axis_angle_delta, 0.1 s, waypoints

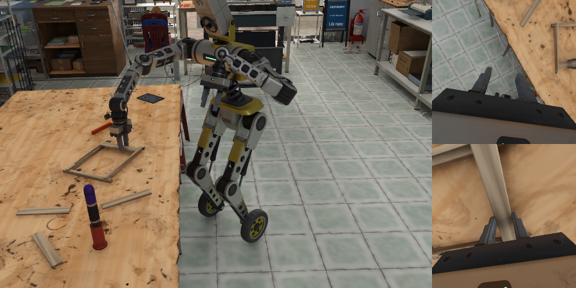R 588 -115 788, 0 1 -100, -92 -38 0, 33. L 418 289 1048, 42 3 -91, 9 -100 1, 52. Base. Camera 1448 1348 1664, -63 -62 -47, -70 72 -2

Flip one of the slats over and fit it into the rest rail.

right position: 0.0 0.0 -0.1; rotation: -0.80 -0.60 -0.01 0.5; gripper: 4.4
left position: 0.0 0.0 0.0; rotation: 0.05 -0.01 1.00 0.6
base: 0.0 0.0 0.0
